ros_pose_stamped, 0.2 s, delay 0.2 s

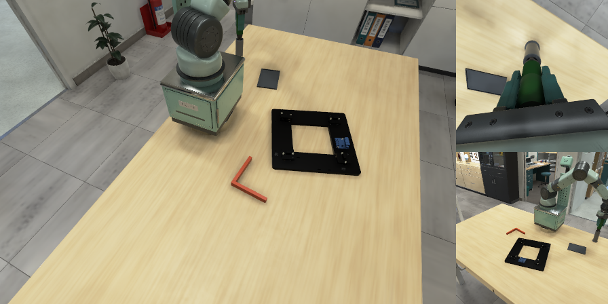R -63 459 182, 1 0 -100, -61 80 -1, 33. Camera 394 -654 743, -26 55 -79, 91 42 -1
pose: {position: {x: -0.0632, y: 0.4587, z: 0.1820}, orientation: {x: -0.320, y: 0.947, z: -0.001, w: 0.007}}
gripper: {position: 0.0333}

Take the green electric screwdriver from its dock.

pose: {position: {x: -0.0629, y: 0.4600, z: 0.2716}, orientation: {x: -0.320, y: 0.947, z: 0.000, w: 0.007}}
gripper: {position: 0.0000}
